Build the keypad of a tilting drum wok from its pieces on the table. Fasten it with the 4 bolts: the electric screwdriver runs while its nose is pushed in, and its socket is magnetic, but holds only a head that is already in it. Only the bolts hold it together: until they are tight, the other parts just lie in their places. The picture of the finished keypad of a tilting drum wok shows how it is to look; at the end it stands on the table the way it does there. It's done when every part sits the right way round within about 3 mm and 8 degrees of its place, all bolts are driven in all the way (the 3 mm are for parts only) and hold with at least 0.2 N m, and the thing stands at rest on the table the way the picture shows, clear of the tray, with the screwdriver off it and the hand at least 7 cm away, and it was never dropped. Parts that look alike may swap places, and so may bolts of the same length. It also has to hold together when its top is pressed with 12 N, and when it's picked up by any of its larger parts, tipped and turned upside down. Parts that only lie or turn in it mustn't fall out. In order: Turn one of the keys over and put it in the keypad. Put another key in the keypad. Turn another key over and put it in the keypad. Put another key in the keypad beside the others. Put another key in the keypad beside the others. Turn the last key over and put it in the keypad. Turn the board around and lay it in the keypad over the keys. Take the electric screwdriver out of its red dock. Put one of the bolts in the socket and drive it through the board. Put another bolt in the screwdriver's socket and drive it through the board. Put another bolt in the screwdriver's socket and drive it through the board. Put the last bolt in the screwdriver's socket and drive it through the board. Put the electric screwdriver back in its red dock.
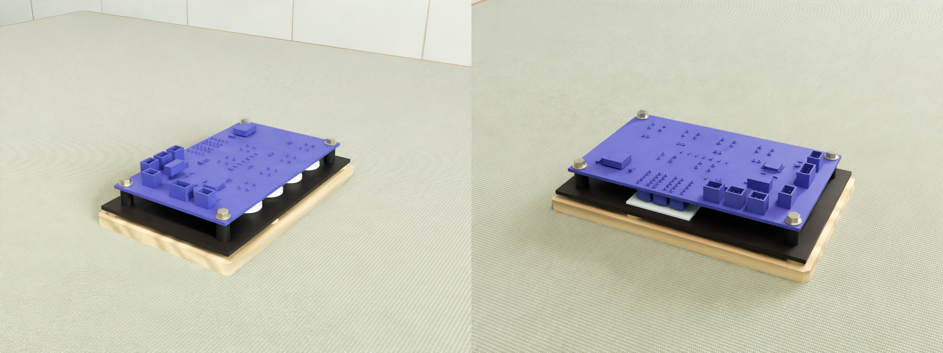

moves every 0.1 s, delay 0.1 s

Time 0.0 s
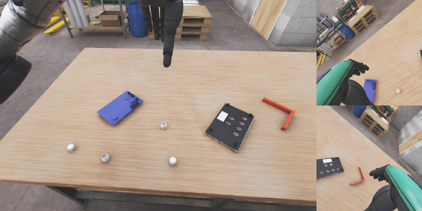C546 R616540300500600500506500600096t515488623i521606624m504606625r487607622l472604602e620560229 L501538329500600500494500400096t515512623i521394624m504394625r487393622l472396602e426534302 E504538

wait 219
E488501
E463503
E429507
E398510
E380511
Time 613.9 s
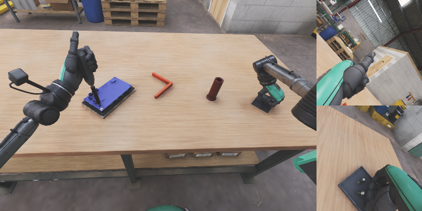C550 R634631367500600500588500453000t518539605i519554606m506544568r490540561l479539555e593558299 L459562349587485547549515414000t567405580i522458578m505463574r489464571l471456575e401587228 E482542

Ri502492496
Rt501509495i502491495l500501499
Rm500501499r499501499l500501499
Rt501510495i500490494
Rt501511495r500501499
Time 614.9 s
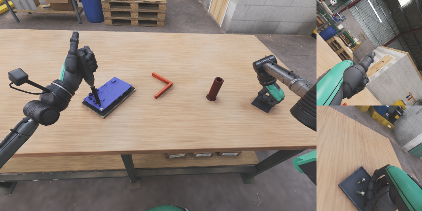C550 R633631368500600500588500453000t517540605i520554607m506545564r490542557l478541552e592559299 L459562349587485547549515414000t567405580i522458578m505463574r489464571l471456575e401587228 E482542

hold
R500501500l500500499
R500499500
R500496500
R500491500i502487491
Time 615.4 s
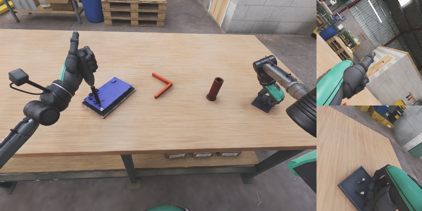C550 R634631367500600500588500453000t518540605i520554607m506545563r490543556l478542551e592561299 L459562349587485547549515414000t567405580i522458578m505463574r489464571l471456575e401587228 E482542

R500487500
R501487499
R500491499
R500495500
R500498500
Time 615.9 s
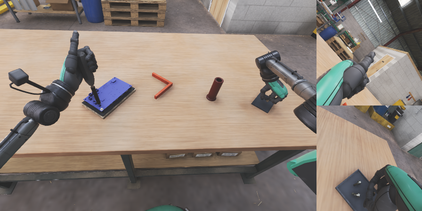C550 R634626367500600500588500453000t518540605i519554607m506545563r490543556l478542551e595559297 L459562349587485547549515414000t567405580i522458578m505463574r489464571l471456575e401587228 E482542

hold
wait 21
Rt503513493
hold
hold
hold
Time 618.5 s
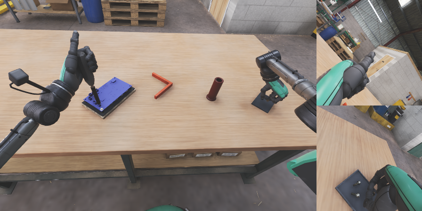C550 R633625367500600500588500453000t518540606i519554607m506545563r490543556l478542551e595559297 L459562349587485547549515414000t567405580i522458578m505463574r489464571l471456575e401587228 E482542

Ri503487490
hold
hold
hold
hold
hold
hold
hold
hold
hold
hold
hold
hold
hold
hold
hold
hold
hold
hold
hold
Rt502512493
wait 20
Ri503486489
hold
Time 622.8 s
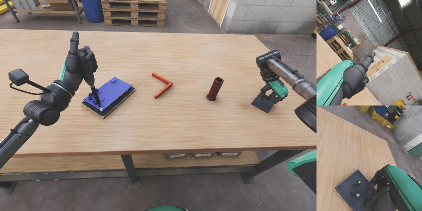C550 R633625367500600500588500453000t518540606i519554607m506545563r490543556l478542551e595559297 L459562349587485547549515414000t567405580i522458578m505463574r489464571l471456575e401587228 E482542

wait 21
Rt502512494
hold
hold
hold
hold
hold
Rt501512494
hold
hold
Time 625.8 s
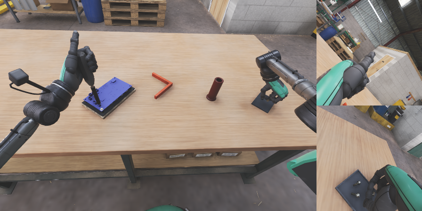C550 R633625367500600500588500453000t518540606i519554607m506545563r490543556l478542551e595559297 L459562349587485547549515414000t567405580i522458578m505463574r489464571l471456575e401587228 E482542

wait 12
Ri503486488
hold
hold
hold
hold
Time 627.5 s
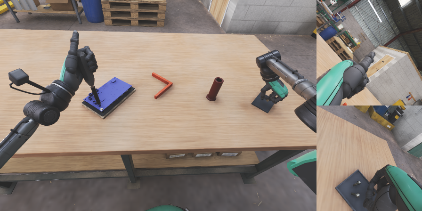C550 R633625367500600500588500453000t518540606i519554607m506545563r490543556l478542551e595559297 L459562349587485547549515414000t567405580i522458578m505463574r489464571l471456575e401587228 E482542

hold
hold
hold
hold
hold
hold
hold
hold
hold
Rt502511494
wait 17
R500499500
R500498500
R499497499t501511495
R500495499
R500493499
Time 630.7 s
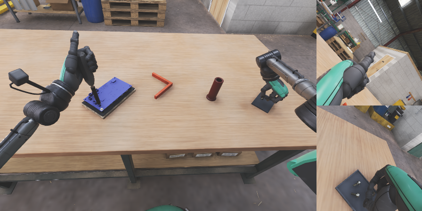C550 R633625367500600500588500453000t518540606i519554607m506545563r490543556l478542551e595559297 L459562349587485547549515414000t567405580i522458578m505463574r489464571l471456575e401587228 E482542

R499490499501499499500
R497488498501498499500
R494487496501496499500
R490488493502494499500
R488489491503493498500
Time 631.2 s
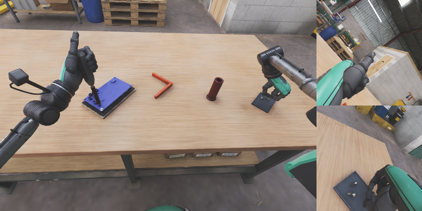C550 R632620367501600501590499456000t518540606i519554607m506545563r490543556l478542551e600558293 L459562349587485547549515414000t567405580i522458578m505463574r489464571l471456575e401587228 E482542

R486490490503491497500
R482492490503490497500
R479495489503489497500
R479496488503488497500
R480497488503488496500
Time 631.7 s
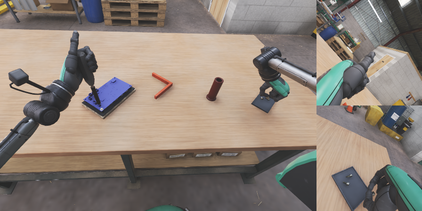C550 R624615362506600508596496471000t518540606i519554607m506545563r490543556l478542551e611553283 L459562349587485547549515414000t567405580i522458578m505463574r489464571l471456575e401587228 E482542

R480497488503488496500
R479497489504488497500
R480497488504488497500
R481498487503488496500
R481499487503488496500
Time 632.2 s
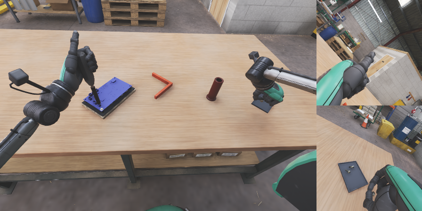C550 R613614356511598517599490492000t518540606i519554607m506545563r490543556l478542551e617545276 L459562349587485547549515414000t567405580i522458578m505463574r489464571l471456575e401587228 E482542

R480498489503488496500
R479497491503488496500
R480497493503488495500
R481497494503489495500
R481497494502489494500
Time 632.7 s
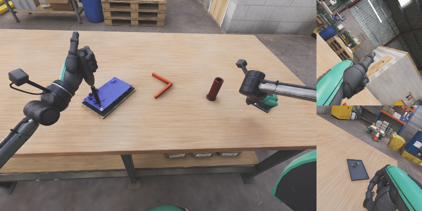C550 R603613351515596525597482513000t518540606i519554607m506545563r490543556l478542551e619540273 L459562349587485547549515414000t567405580i522458578m505463574r489464571l471456575e401587228 E482542

R480498494502489493500
R479498494502489493500
R478497495502489493500
R479496495502490493500
R479498495501490492500
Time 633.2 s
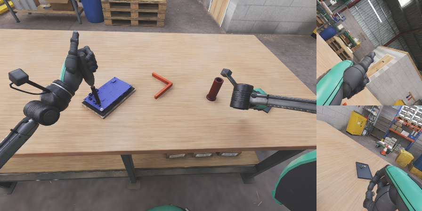C550 R592611348520593532590469531000t518540606i519554607m506545563r490543556l478542551e619542273 L459562349587485547549515414000t567405580i522458578m505463574r489464571l471456575e401587228 E482542

R480499495501489492500
R479499496502489492500
R479498496502489493500
R480499497502489492500
R481498497502489492500
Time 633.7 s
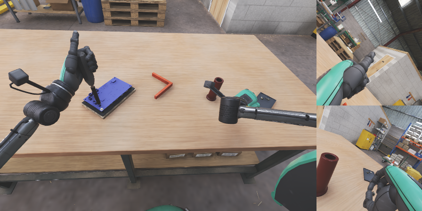C550 R582610346526588539577456547000t518540606i519554607m506545563r490543556l478542551e617548274 L459562349587485547549515414000t567405580i522458578m505463574r489464571l471456575e401587228 E482542

R481498496502490492500
R480498496502490493500e496507504
R481498496502489493500i504486487
R481497496502489492500
R481498495501489492500
